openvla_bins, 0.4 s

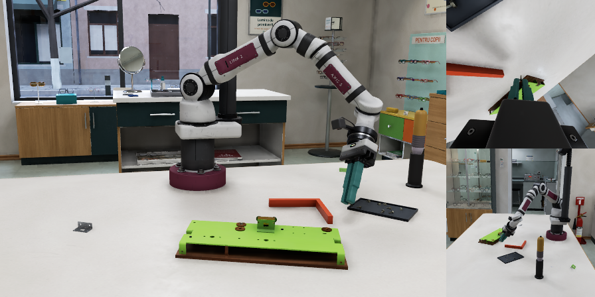R 283 112 1034, -31 87 -40, 47 -22 -85, 6. Camera 385, 1 -98 -20

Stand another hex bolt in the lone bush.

101 130 89 100 62 195 1
